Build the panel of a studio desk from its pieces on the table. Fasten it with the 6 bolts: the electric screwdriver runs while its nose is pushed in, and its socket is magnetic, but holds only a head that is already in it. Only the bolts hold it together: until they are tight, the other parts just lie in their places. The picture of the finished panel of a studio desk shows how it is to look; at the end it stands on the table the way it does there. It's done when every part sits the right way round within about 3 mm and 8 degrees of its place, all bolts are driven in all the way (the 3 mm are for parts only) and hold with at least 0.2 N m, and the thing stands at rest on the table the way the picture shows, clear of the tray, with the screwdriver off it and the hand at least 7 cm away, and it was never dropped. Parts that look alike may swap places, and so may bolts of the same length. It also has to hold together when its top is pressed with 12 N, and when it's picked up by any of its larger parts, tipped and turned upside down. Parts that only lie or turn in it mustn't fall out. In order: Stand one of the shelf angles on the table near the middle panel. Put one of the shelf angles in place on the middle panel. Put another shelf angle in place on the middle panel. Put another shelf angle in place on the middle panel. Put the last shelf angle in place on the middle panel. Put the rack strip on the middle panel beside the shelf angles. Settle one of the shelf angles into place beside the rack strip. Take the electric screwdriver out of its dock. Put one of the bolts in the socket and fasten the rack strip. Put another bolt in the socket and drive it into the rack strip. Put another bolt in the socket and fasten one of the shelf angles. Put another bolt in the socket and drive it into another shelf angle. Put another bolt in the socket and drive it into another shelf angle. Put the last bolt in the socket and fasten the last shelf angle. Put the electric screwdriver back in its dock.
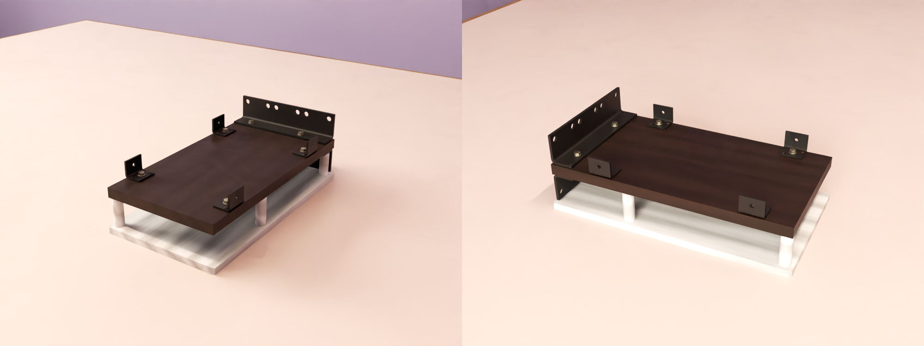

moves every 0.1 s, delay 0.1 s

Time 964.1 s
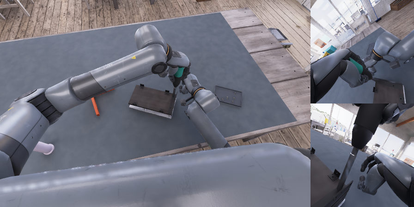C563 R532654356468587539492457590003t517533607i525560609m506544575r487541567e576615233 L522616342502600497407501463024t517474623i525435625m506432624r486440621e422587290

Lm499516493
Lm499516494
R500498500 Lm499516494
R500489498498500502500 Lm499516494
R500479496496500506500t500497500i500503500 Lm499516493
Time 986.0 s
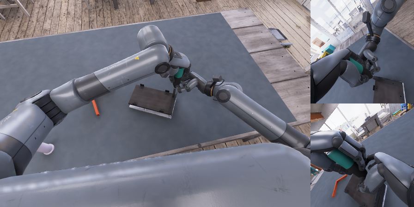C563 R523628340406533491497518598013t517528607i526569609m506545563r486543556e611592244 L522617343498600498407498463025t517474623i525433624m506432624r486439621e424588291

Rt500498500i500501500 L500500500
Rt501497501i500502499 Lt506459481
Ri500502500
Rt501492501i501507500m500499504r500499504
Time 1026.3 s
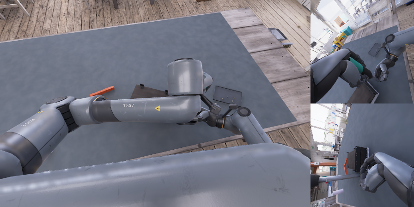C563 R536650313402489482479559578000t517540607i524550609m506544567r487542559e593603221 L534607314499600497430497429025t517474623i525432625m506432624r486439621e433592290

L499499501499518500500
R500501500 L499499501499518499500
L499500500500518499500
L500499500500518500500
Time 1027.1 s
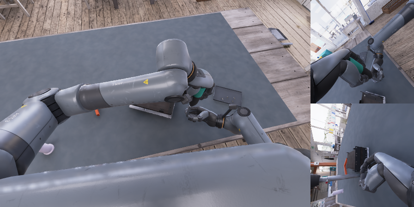C563 R536650313402489482480559578000t517540607i524550609m506544567r487542559e593603221 L535607315498600498403498477025t517474623i525432625m506432624r486439621e427586293

L499500501499518500500
L500500500500518500500
L500500500500518500500
R500499499 L500500499500518500500
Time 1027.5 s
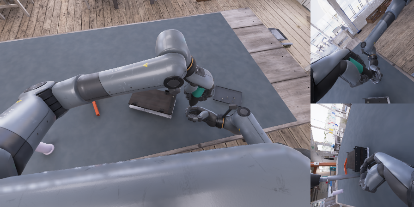C563 R536650313402489483480559578000t517540607i524550609m506544567r487542559e593603221 L535607315498600498400498504025t517474623i525432625m506432624r486439621e428582296

L499499500500518500500
L499499500500518500500
L499500500500518500500
L501500500500518501500
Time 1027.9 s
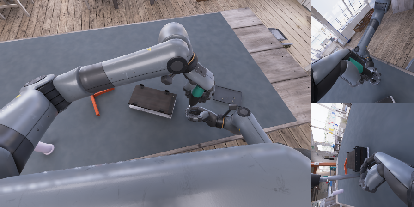C563 R536650313402489483480559578000t517540607i524550609m506544567r487542559e593603221 L535607315498600498405498531025t517474623i525432625m506432624r486439621e431579298

L501499500500515501500
L500499500500508500500
hold
hold
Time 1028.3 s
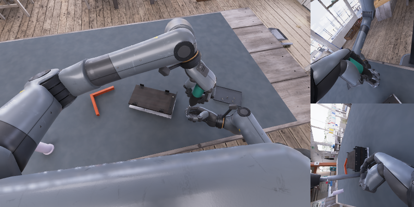C563 R536650313402489483479559578000t517540607i524550609m506544567r487542559e593603220 L536607315497600499412498548025t517474623i525432625m506432624r486439621e434578300

hold
Le502505498
hold
hold
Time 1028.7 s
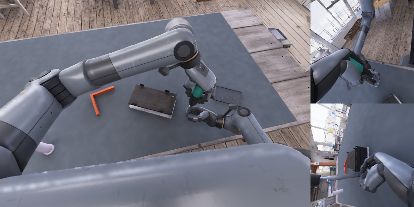C563 R536650313402489482479559578000t517540607i524550609m506544567r487542559e593603220 L536607315497600499412498547025t517474623i525432625m506432624r486439621e434578299

L499499501
Rr500500499
Rt502502499i500497499
Rm500500501r500500501
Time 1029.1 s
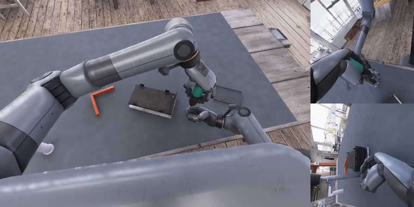C563 R536650313402489482479559578000t517540607i524550609m506544567r487542559e593603220 L536607315497600499412498547025t517473623i525432625m506432624r486439621e434579299

Rt501501499i500498499
Rm500500502r500499502
Rm500500502r500499502
Rm500500502
Rt501501500m500500502r500500502 L500497500
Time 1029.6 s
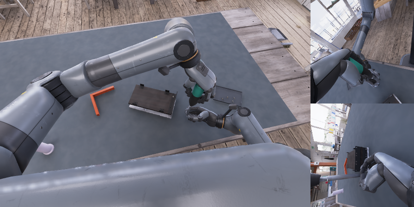C563 R536650313402489482479559578000t517539607i524550609m506544569r487541561e593603220 L536607315497600499412498547025t517473623i525432625m506432624r486439621e434579299

L500491500
Ri500499499 L500488500
Rm500500501r500500501 L500488500
Rt500501499
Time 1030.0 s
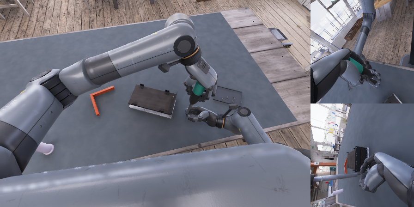C563 R536650313402489482479559578000t518539608i524550609m506544570r487541563e593603220 L536604316497600499412498547025t517474623i525432625m506432624r486439621e435577300

L500499499
Rm500500501 L500501499
Rt500501500
hold
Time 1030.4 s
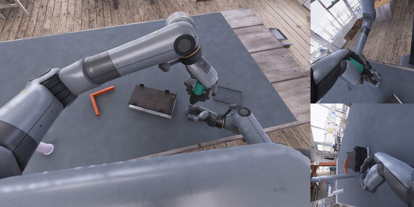C563 R536650313402489482480559578000t518540607i524550609m506544572r487541563e593603220 L536604316497600499412498547025t517474623i525432625m506432624r486439621e435577300

L500499499
hold
hold
hold
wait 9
